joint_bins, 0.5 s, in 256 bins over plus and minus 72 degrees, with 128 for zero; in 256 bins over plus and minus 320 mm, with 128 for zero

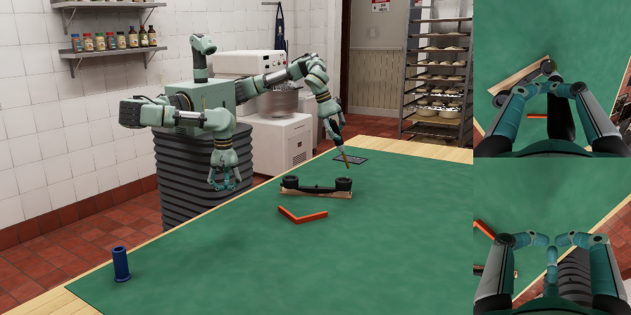R joints 110 60 -114 112 -112 96 15, 444 -331 142, 0 0 -100, -100 -9 0, 11, tips 0 -14 133, 12 7 132, -12 7 133. L joints 114 28 -110 94 -120 95 62, 597 172 238, 34 14 -93, 83 43 36, 27, tips 0 -7 138, -4 -16 143, -42 2 143. Torso joints 299. Base. Camera 1348 -1308 671, -63 72 -30, 76 64 -5

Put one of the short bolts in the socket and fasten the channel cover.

127 127 129 129 128 128 133 21 128 128 128 128 128 128 128 128 128 129 129 128 129 129 129 128 22 128 128 128 128 128 128 128 128 128 128 128 128 128
